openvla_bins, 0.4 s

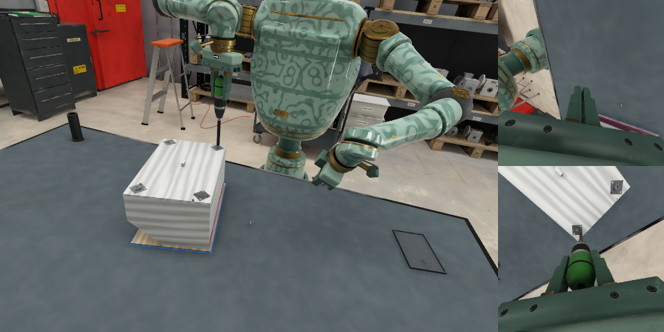R -85 -213 821, -10 85 51, -80 -37 47, 34. L 193 41 782, -23 42 88, -48 73 -48, 2. Base. Camera 574, 10 -86 -51

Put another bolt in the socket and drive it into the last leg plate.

128 128 128 128 128 128 58 58 109 134 127 123 186 1 128 128 128
